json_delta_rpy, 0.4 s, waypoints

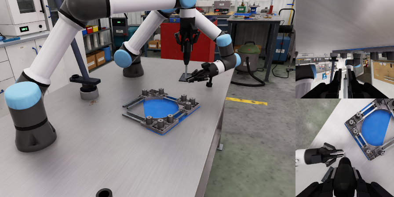R 492 229 1017, 0 1 -100, -78 -62 -1, 34. L 518 251 837, -73 -62 -27, 65 -76 1, 15. Camera 791 -895 1283, -39 81 -43, 91 41 -4

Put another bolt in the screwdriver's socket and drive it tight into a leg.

{"right": {"position": {"x": 28.8, "y": -50.3, "z": 1.4}, "rotation": {"roll": 0.0, "pitch": 0.0, "yaw": 12.5}, "grip": 0.29}, "left": {"position": {"x": 13.1, "y": 32.0, "z": 3.6}, "rotation": {"roll": -4.1, "pitch": -13.8, "yaw": -3.9}, "grip": 0.21}}
